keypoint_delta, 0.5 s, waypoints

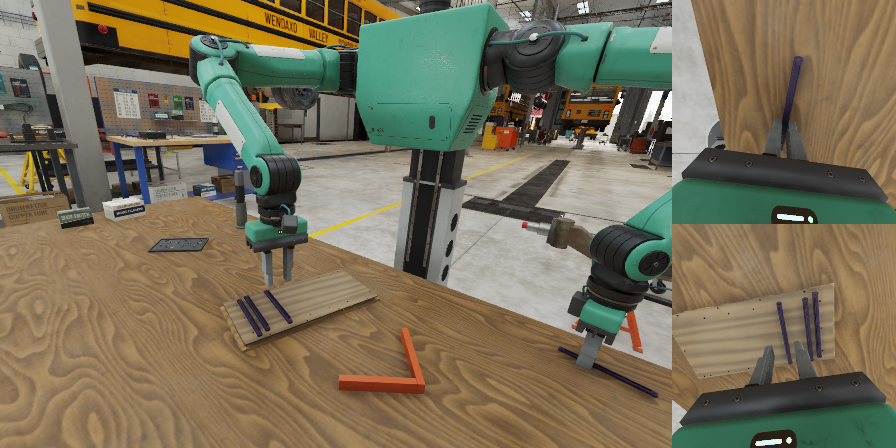R -105 308 543, 0 100 -1, -83 -1 -56, 30. L 462 383 425, 0 100 0, -76 0 -65, 8. Base. Camera 1155, 1 33 94, 100 -4 0

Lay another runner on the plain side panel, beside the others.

R490479529546486441546488442 L485448495487499508493499515 B500500500
